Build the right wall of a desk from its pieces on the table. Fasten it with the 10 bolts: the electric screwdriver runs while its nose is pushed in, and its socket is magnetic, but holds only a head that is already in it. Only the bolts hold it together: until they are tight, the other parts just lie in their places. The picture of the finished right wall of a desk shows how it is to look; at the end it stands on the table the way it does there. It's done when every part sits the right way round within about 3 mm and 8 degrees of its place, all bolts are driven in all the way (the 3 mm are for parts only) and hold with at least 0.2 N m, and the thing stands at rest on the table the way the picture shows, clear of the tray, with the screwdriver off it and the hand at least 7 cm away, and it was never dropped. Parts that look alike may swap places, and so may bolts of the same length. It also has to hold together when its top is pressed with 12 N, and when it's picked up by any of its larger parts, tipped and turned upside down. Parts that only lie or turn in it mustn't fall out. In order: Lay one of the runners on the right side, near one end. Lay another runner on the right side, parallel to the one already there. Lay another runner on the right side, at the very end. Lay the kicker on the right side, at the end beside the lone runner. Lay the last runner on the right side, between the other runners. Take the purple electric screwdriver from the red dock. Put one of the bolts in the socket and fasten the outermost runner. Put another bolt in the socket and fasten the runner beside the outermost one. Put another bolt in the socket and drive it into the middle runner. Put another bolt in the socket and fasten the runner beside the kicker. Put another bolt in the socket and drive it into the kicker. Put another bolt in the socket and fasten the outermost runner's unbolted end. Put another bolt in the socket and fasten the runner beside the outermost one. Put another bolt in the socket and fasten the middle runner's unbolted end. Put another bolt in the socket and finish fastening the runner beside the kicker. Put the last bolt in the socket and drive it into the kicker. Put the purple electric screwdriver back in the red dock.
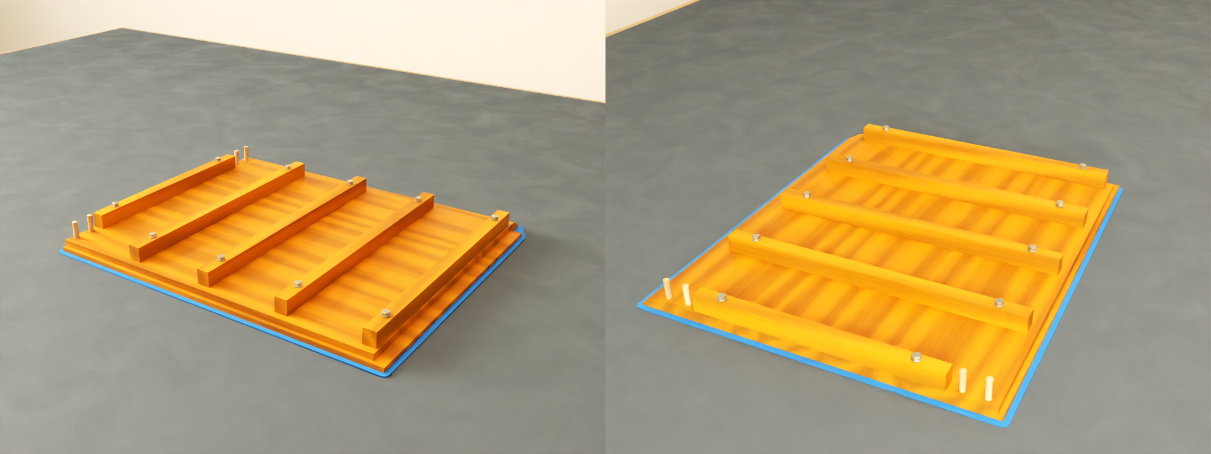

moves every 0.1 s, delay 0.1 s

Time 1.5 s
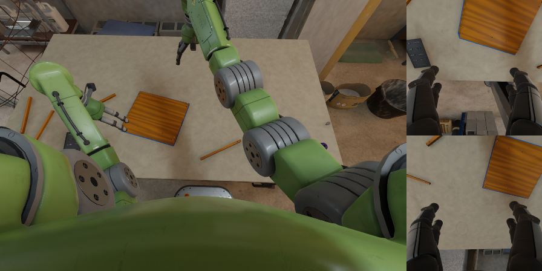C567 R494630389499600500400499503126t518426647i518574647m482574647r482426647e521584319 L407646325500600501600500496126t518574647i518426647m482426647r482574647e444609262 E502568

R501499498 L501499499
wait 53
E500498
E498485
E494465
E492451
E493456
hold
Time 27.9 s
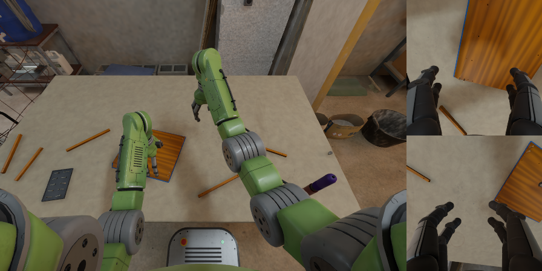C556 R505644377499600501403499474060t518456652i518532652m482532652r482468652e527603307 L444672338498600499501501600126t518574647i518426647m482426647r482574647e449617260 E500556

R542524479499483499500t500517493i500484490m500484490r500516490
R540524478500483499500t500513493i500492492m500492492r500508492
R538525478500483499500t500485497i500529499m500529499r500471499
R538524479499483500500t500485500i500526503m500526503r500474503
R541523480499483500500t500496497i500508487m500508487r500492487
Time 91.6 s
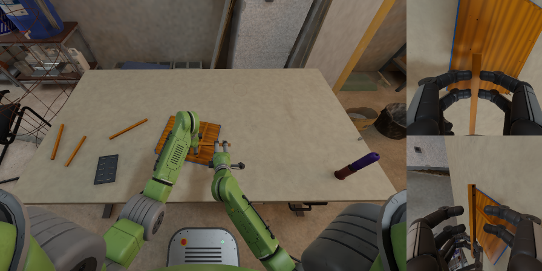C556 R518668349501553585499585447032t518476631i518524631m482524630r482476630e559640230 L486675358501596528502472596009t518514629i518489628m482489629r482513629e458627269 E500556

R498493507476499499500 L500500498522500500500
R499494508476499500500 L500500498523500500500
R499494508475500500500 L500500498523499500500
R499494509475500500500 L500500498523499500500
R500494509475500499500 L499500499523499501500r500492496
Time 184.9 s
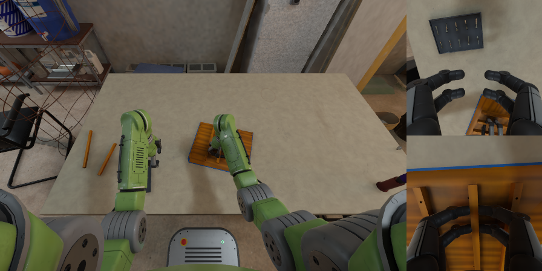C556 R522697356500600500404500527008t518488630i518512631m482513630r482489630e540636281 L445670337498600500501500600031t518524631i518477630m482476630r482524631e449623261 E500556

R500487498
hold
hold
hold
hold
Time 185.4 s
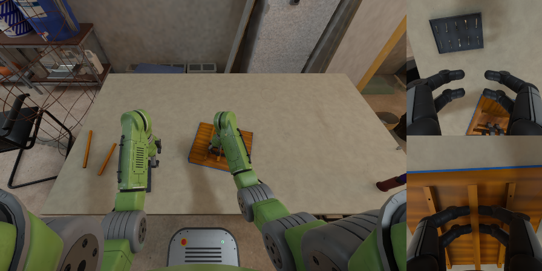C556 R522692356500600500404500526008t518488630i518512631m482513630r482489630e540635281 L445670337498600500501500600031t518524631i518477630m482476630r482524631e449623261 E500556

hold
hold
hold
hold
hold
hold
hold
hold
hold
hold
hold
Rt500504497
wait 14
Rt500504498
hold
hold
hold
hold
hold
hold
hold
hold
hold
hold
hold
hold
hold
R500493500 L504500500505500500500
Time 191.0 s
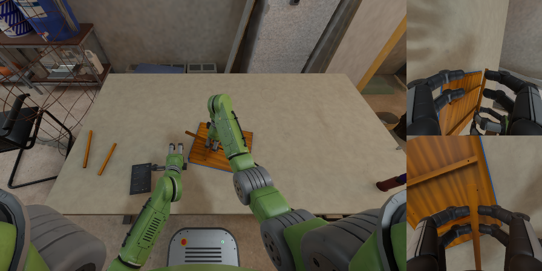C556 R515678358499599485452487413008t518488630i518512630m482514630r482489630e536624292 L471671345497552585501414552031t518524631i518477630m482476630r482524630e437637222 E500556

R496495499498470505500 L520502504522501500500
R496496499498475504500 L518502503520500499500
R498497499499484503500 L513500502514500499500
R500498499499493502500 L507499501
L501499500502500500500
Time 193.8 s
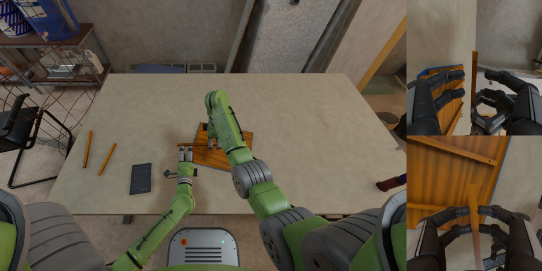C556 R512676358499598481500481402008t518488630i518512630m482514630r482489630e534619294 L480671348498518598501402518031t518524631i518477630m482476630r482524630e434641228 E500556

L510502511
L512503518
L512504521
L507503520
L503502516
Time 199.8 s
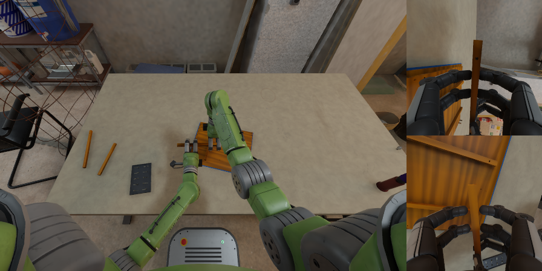C556 R512676358499598481500481402021t518481631i518518631m482519630r482483630e534619294 L485673359498518598501402518006t518512629i518490629m482489629r482511629e442644237 E500556

Rr500497501
hold
hold
R500495499
R499490500
R500484502
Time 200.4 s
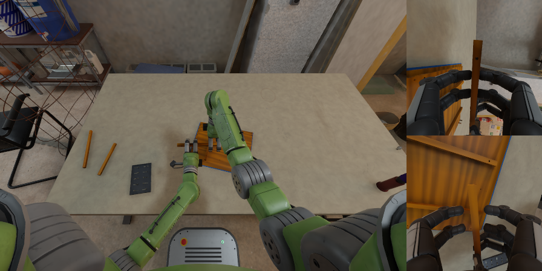C556 R512675358499598481500481402032t518476630i518524631m482524630r482476631e534619294 L485673359498518598501402518006t518512629i518490629m482489629r482511629e442644237 E500556

R502479503 Li500507496
R508475503 L499499500494500500500
R516475501e506482501 L499499500487500500500
R528484494502500500500 L500499501482500500500e504495504
R540495485504500500500e519497475 L500500501478499500500
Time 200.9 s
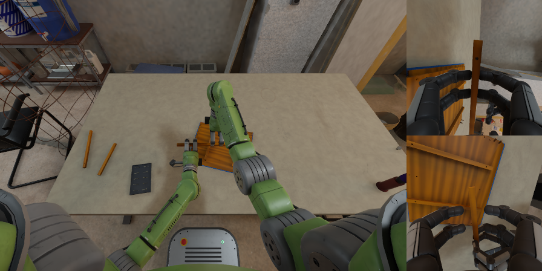C556 R515666359499598481500481402032t518476630i518524631m482524630r482476631e535614295 L485675360498526596501404526006t518512629i518490629m482489629r482511629e443643236 E500556

R545506476505500500500 L502501501476500500500e510500513
R543506473506500500500 L502499501476500500500
R541512469505500499500 L501503500476501500500
R539509471506500499500 L499500503476500500500
R537510473505500499500 L499503503476499499500
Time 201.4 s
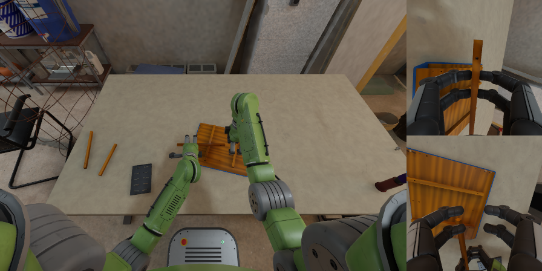C556 R536668349498600491500491400032t518476630i518524631m482524630r482476631e545620277 L485677361498562579501421562006t518512629i518490629m482489629r482511629e448643244 E500556

R535509475504500499500 L499502503476498499500
R527506482503500499500e505503476 L499503502476496498500
R516503489 L499502503476494497500
R507501495 L499503503476489496500
L499504503476484494500
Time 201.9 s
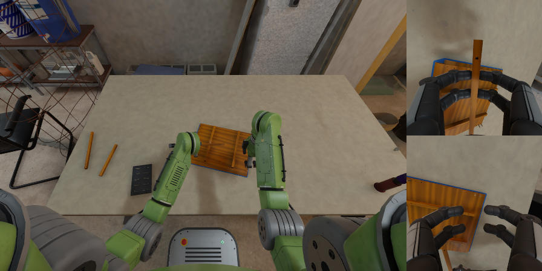C556 R551673338499600498500498400032t518476630i518524631m482524630r482476631e549626262 L484682362497589546494454589006t518512629i518490629m482489629r482511629e456639262 E500556

L500504504479476492500
L500505504482468492500m500507497
R499499498501500500500 L499507503486462493500
L498507502491460494500
L498507502493459496500
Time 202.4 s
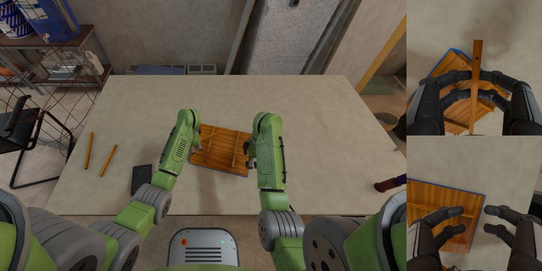C556 R552673337499600498500498400032t518476630i518524631m482524630r482476631e549626261 L484686362498599511448490585006t518512629i518490629m482489629r482511629e461632281 E500556

L498507503494459497500m500508496
L497510507495463498500
L496515511495469499500e502497520
L495517513497480500500
L495517512i500507497
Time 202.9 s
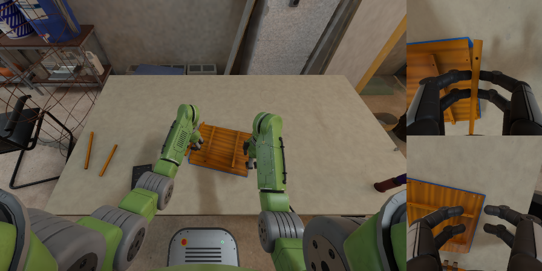C556 R552672338499600499500499400032t518476630i518524631m482524630r482476631e549626261 L483691365499600499406500533006t518512629i518490629m482489629r482511629e462629291 E500556

L497510508
L499504502
L500499499501500499500
hold
hold
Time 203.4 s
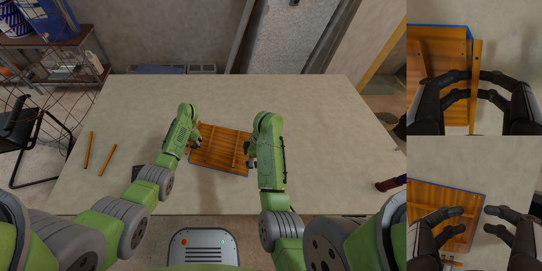C556 R552672337499600498500498400032t518476630i518524631m482524630r482476631e549625261 L482695368500600498403500526006t518512629i518490629m482489629r482511629e462627294 E500556

L499499500
hold
hold
Lr500492496
hold
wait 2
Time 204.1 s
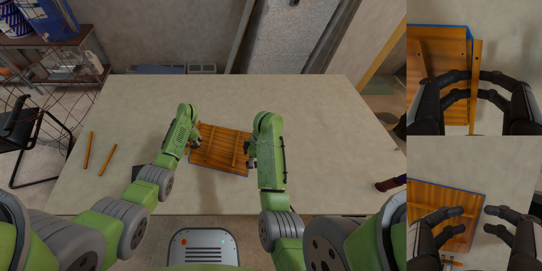C556 R552672337499600498500498400032t518476630i518524631m482524630r482476631e549625261 L482695368500600498403500526006t518512629i518490629m482489629r482511629e462627294 E500556

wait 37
Li500507496
hold
hold
hold
hold
hold
hold
hold
hold
hold
hold
hold
hold
hold
hold
hold
hold
hold
hold
hold
hold
hold
hold
hold
hold
hold
hold
hold
hold
Lm500508495
hold
hold
Lm500508496
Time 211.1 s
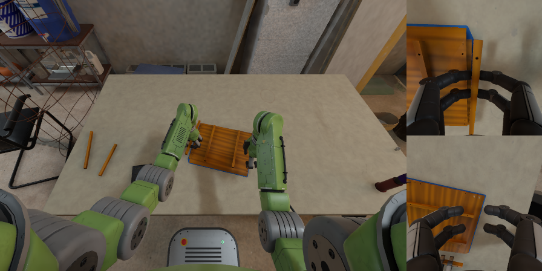C556 R552672337499600498500498400032t518476630i518524631m482524630r482476631e549625261 L482695368500600498403500526006t518512629i518490629m482489629r482511629e462627294 E500556

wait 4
L501500499
L503502499501500500500
L505503499i500506497
L506503498501499500500
L505502498
L505503498502499500500
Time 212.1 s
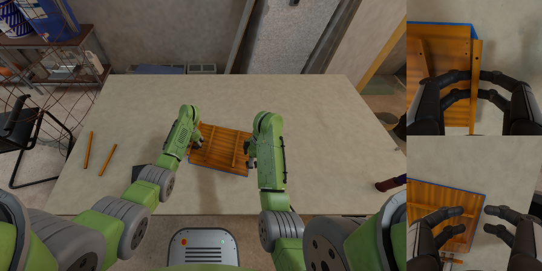C556 R552672337499600498500498400032t518476630i518524631m482524630r482476631e549625261 L484696368500600499403500525006t518512629i518490629m482489629r482511629e463628294 E500556

L504502499
L504502499501499499500
L504502499501499499500
L505503499501499499500
L505503499501499500500
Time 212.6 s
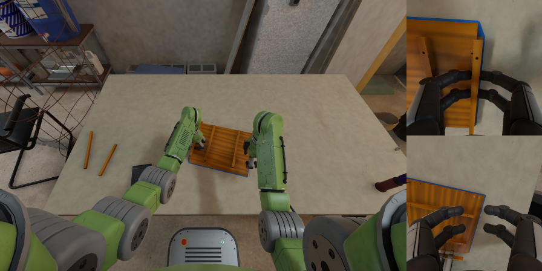C556 R552672337499600498500498400032t518476630i518524631m482524630r482476631e549625261 L486698368501600501403500524006t518512629i518490629m482489629r482511629e464628293 E500556

L503504499
L502505498501500500500
L501505499
L499504499
L499504499
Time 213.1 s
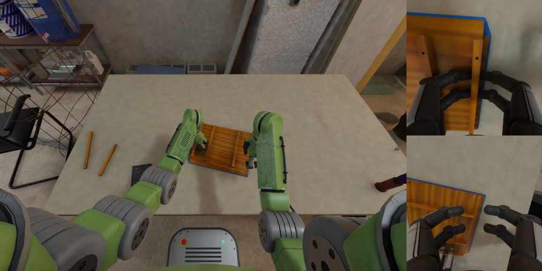C556 R552672337499600498500498400032t518476630i518524631m482524630r482476631e549625261 L488701368501600502403500523006t518512629i518490629m482489629r482511629e464629293 E500556

L499505499
L499499499
hold
hold
hold
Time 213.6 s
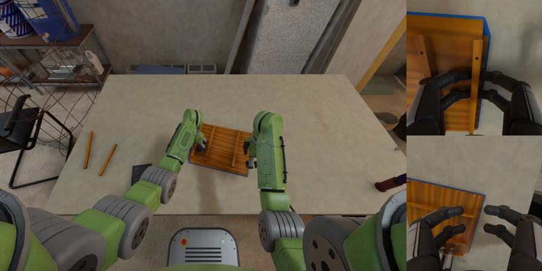C556 R552672338499600498500498400032t518476630i518524631m482524630r482476631e549625261 L488701368501600502403500523006t518512629i518490629m482489629r482511629e464628293 E500556

hold
hold
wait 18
L500499499
L500498498
L500497497500499500500
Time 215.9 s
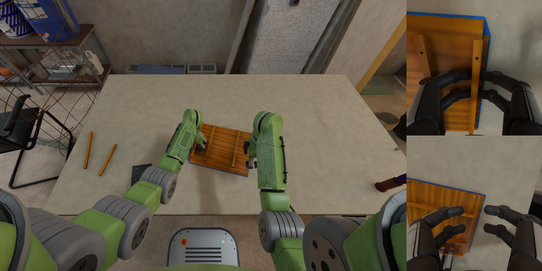C556 R552672337499600498500498400032t518476630i518524631m482524630r482476631e549625261 L488701368501600502403500523006t518512629i518490629m482489629r482511629e464629293 E500556

L499498497
L499499497
L500500498
L500501499
L500501499
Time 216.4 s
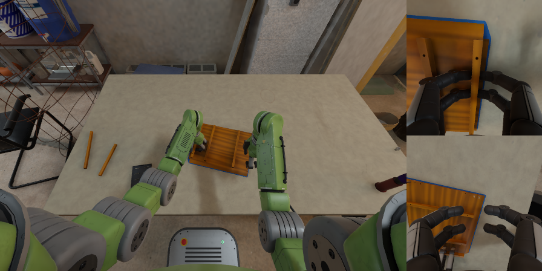C556 R552672337499600498500498400032t518476630i518524631m482524630r482476631e549625261 L488701367501600502402500522006t518512629i518490629m482489629r482511629e464629292 E500556

L500502499
L500503499
L500499499
Li500506498
hold
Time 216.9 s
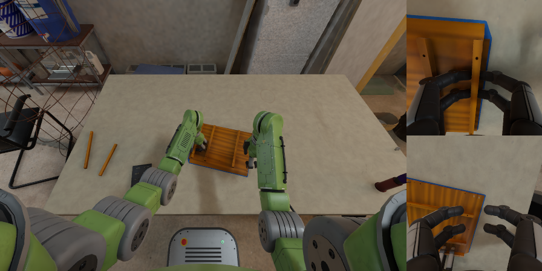C556 R552672338499600498500498400032t518476630i518524631m482524630r482476631e549625261 L488701367501600502402500522006t518512629i518490629m482489629r482511629e464629292 E500556

hold
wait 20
L499499499
L499498499
L499497499
L498498499
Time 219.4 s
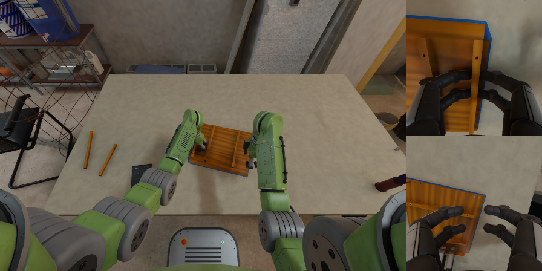C556 R552672337499600498500498400032t518476630i518524631m482524630r482476631e549625261 L488700367501600502402500522006t518512629i518490629m482489629r482511629e464629292 E500556

hold
L499501500
L500502500
L500502499
L500503499
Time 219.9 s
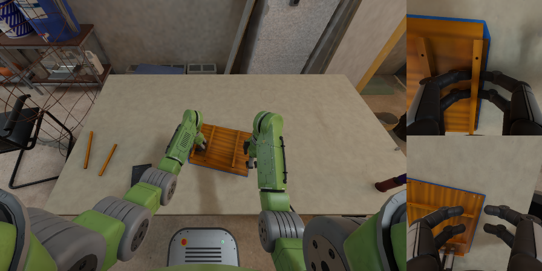C556 R552672337499600498500498400032t518476630i518524631m482524630r482476631e549625261 L488701367501600502402500522006t518512629i518490629m482489629r482511629e464629292 E500556

L500504499
L500499499
hold
hold
hold
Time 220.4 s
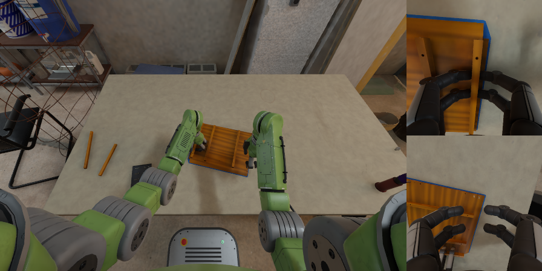C556 R552672338499600498500498400032t518476630i518524631m482524630r482476631e549625261 L488701367501600502402500522006t518512629i518490629m482489629r482511629e464629292 E500556

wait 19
Lt500497498
Lt500498499i500503499m500504498r500496498
Lt500501500i500501500m500501500r500499500
Li500499500m500499500r500501500
Lt500502500i500498500m500498500r500501500
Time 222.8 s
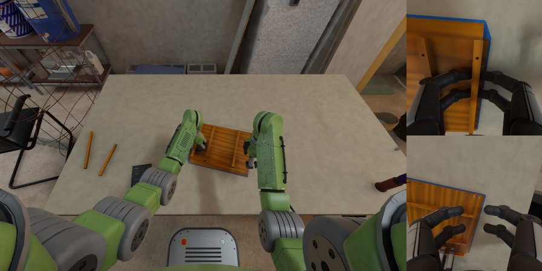C556 R552672337499600498500498400032t518476630i518524631m482524630r482476631e549625261 L488701367501600502402500522007t518513629i518490629m482488629r482512630e464629292 E500556

hold
hold
hold
hold
hold
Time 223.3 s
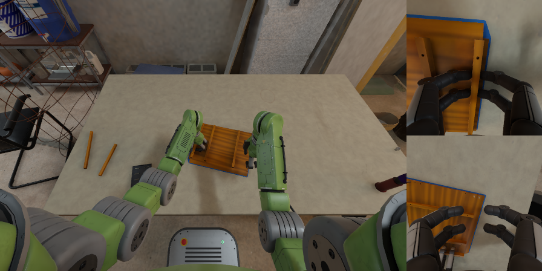C556 R552672337499600498500498400032t518476630i518524631m482524630r482476631e549625261 L488701367501600502402500522010t518515629i518489629m482487629r482513630e464629292 E500556

hold
Li500499501
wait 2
Lt500499500
Li500498501
hold
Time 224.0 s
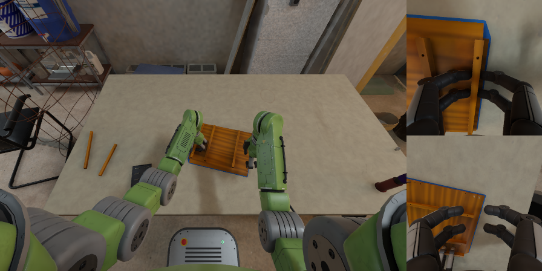C556 R552672337499600498500498400032t518476630i518524631m482524630r482476631e549625261 L488701367501600502402500522010t518515629i518488629m482487629r482513630e464629292 E500556

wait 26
Li500499501
hold
hold
hold
hold
hold
hold
hold
Li500499500
hold
hold
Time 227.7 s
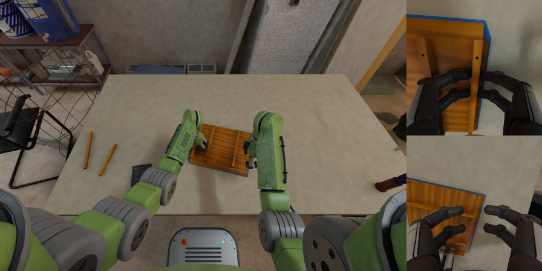C556 R552672337499600498500498400032t518476630i518524631m482524630r482476631e549625261 L488701367501600502402500522010t518514629i518488629m482486629r482513630e464629292 E500556

hold
Li500500501
hold
hold
hold
hold
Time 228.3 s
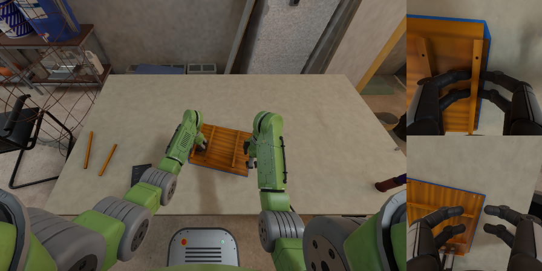C556 R552672337499600498500498400032t518476630i518524631m482524630r482476631e549625261 L488701367501600502402500522010t518514629i518488629m482486629r482513630e464629292 E500556

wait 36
Lt500502500i500498500m500499500r500502500
L499499499
L499498499499501500500
L499497499497501500500
L499496500497500501500i500498500r500501500
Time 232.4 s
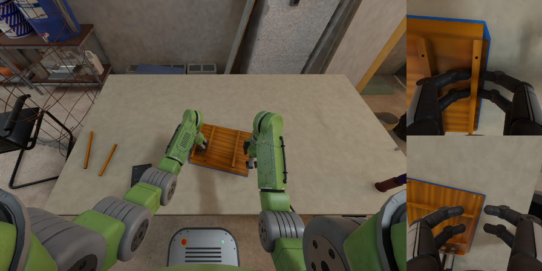C556 R552672337499600498500498400032t518476630i518524631m482524630r482476631e549625261 L487701367501600501403500523013t518516629i518487629m482486629r482514630e464629292 E500556

Lt500500501i500498501m500499501
L500499499m500498501r500502501
hold
Lt500495501i500504501m500504501r500496501
hold
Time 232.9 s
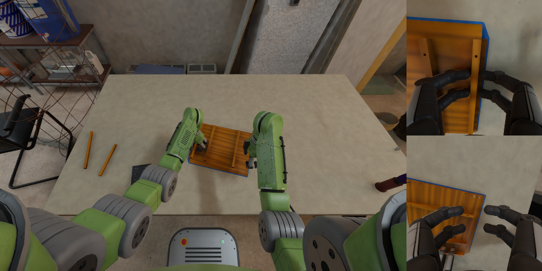C556 R552672337499600498500498400032t518476630i518524631m482524630r482476631e549625261 L487700367500600499403500523015t518516630i518485630m482484630r482516630e465628294 E500556

Lt500495500i500504500m500505500r500495500
Lt500501500i500505500m500500499r500495500
Lt500501499i500501499m500502499r500499499
Lt500498498i500505497m500506497r500496497
Lt500494496i500507495m500510495r500492495
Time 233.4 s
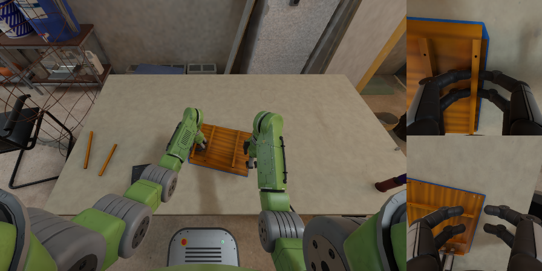C556 R552672337499600498500498400032t518476630i518524631m482524630r482476631e549625261 L487700367500600499403500523008t518513631i518489631m482487631r482511631e465628294 E500556

Lt500493496i500509495m500511494r500490494
Lt500494497m500510495
hold
hold
hold
L500497499
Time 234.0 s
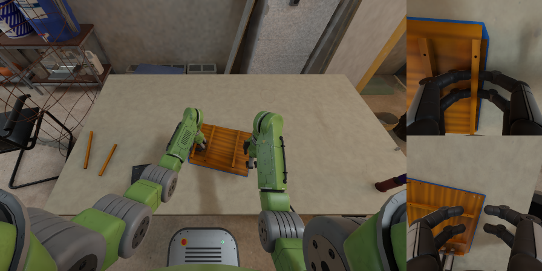C556 R552672337499600498500498400032t518476630i518524631m482524630r482476631e549625261 L487700367500600499403500523006t518511630i518489630m482489630r482511630e465628294 E500556

L500495499
L500494498
L500494498
L500495498
hold
